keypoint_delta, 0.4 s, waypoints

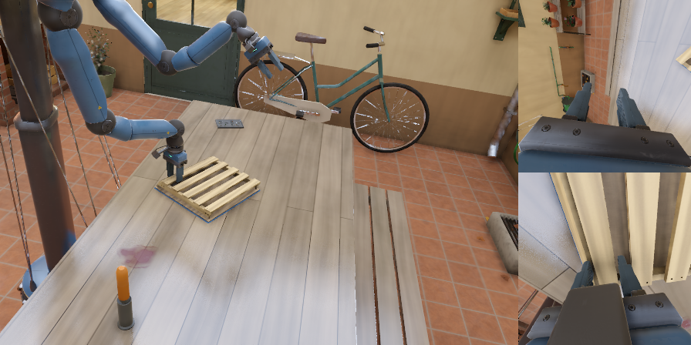R -240 1006 1489, 1 100 0, 78 -1 -62, 44. L 120 522 1534, 71 70 -12, -66 71 23, 44. Base. Camera 1065, 6 54 84, 99 -12 0

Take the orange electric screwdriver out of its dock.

R504474497484499511513499490 L500501500 B500500500
